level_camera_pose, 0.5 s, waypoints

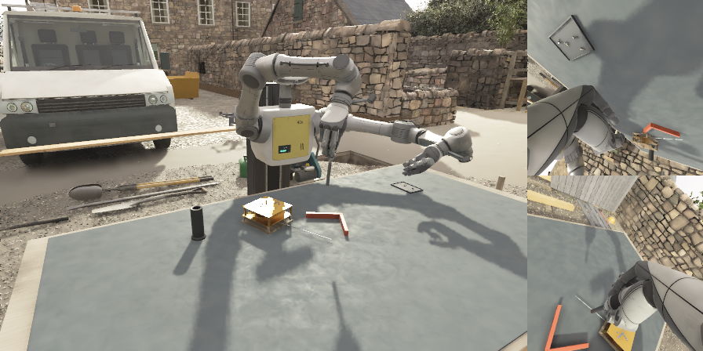R 213 274 994, -6 99 9, -53 5 -85, 21, tips 16 32 133, 26 69 134, 7 70 134, -11 46 61. L 557 405 1193, -87 9 -48, 25 -77 -59, 9, tips 16 -32 134, 16 -69 135, 7 -47 80, -11 -44 71. Base. Camera 549, 0 33 94, 100 1 0
R553568499494599509447505415021t500500500i500500500m500500500r500500500 L639601548413509452525423441009t500500500i500500500m500500500r500500500 B500500500

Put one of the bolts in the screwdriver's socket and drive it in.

R553568498494599509447505415006t490524491i499491497m500490496 Lt501500500i499500500 B514539500
